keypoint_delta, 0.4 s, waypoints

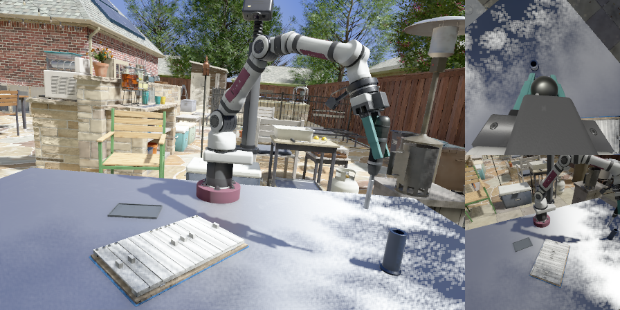R 353 111 654, 28 90 -33, -75 -1 -66, 31. Camera 396, 2 21 98, 100 -7 0

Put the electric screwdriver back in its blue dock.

R568513478474497470518498514
